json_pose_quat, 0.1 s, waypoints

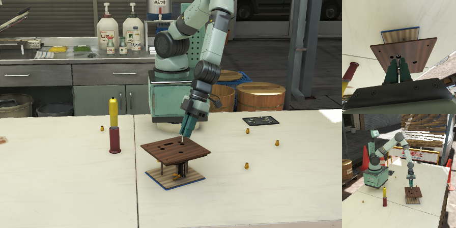R 451 -24 146, 20 -35 -91, 87 50 0, 11. Camera 1838 -210 707, -94 9 -33, 9 100 1
{"arm": {"position": [0.451, -0.024, 0.146], "rotation": [0.179, 0.489, 0.847, -0.102], "gripper": 0.011}}

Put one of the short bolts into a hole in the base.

{"arm": {"position": [0.449, -0.025, 0.138], "rotation": [0.176, 0.487, 0.849, -0.106], "gripper": 0.000}}
